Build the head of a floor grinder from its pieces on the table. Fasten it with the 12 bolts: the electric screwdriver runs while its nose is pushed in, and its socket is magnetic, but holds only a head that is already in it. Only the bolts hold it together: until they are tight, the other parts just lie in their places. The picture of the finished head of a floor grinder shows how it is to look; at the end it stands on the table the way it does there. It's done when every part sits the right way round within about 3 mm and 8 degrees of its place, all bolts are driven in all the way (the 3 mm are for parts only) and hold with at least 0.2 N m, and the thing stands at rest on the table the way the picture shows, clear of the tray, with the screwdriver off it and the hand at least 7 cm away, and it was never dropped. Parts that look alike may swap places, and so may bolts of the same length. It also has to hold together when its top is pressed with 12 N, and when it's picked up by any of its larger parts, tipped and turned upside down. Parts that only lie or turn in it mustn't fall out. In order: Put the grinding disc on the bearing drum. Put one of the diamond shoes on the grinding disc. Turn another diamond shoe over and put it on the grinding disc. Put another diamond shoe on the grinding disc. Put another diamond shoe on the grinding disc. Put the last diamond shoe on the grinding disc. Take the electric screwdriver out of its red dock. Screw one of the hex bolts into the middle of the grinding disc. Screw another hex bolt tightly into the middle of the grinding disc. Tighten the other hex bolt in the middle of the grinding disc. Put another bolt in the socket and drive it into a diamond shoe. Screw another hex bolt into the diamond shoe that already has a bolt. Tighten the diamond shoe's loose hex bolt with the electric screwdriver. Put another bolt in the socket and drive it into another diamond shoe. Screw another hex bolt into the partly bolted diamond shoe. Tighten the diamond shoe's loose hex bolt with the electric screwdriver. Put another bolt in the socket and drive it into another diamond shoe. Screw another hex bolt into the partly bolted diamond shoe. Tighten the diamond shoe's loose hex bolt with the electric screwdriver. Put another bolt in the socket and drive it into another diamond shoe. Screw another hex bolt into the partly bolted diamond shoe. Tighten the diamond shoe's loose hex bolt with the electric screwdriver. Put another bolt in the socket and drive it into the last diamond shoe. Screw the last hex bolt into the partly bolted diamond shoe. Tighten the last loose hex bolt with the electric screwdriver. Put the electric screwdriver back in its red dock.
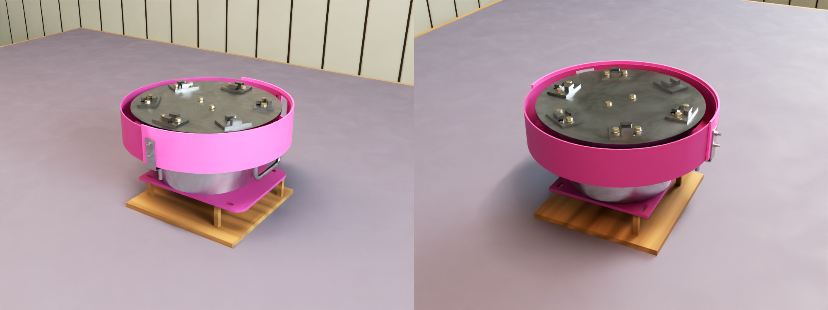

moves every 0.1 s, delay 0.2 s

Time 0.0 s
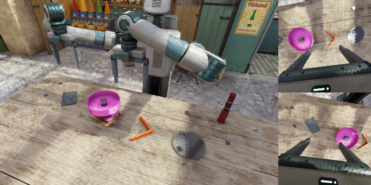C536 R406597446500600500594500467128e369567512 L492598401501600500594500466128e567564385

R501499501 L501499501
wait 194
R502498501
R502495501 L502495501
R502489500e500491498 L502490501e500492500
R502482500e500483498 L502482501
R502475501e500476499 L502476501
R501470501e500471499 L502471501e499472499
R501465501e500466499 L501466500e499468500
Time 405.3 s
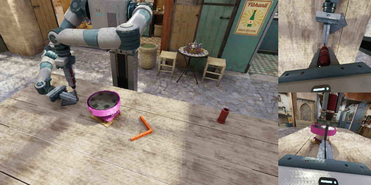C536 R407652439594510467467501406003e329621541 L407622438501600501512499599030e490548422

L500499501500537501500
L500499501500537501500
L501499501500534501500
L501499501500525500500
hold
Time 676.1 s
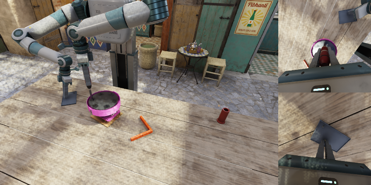C536 R372671469482597486563500422006e311579513 L435612426500600501473499596029e517521423

hold
hold
R500500501
R500501501 L501499501
R500502501
hold
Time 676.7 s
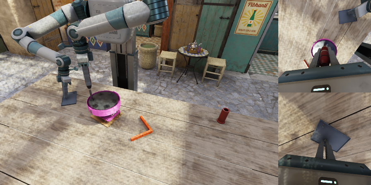C536 R372671469484598487563500422008e310579513 L435612426500600501473499596029e517521423

hold
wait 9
R501500501 L501499502
L501500502
R501499501 L501501501
L500501501
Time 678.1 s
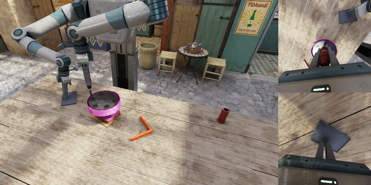C536 R372671469484598487563500422008e310579514 L435612426500600501473499596029e517521423

L500501500
R501499501500500500497 L500500500
L501499500
L502499501
L502499502
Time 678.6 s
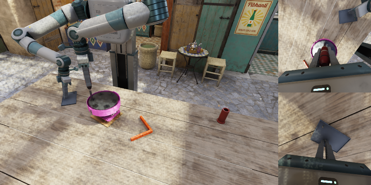C536 R372671469484598487563500422002e310579514 L435613426500600502473499596029e517522422

L501499502
L500499502
R500499500500500500496 L499499501
hold
L500499500
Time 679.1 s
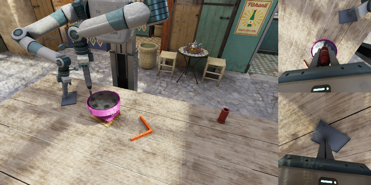C536 R372671469484598487563500422003e310579514 L435613426500600501473499596029e517522423

L501499501
R501499501 L501500501
hold
R501499501500500500509
hold
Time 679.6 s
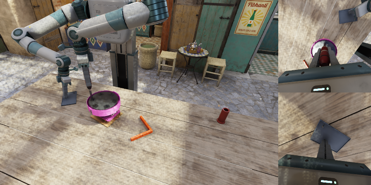C536 R372671469484598487563500422002e310579513 L435613426500600501473499596029e517522422

hold
R500499501500500500509
hold
hold
R501499501500500501509
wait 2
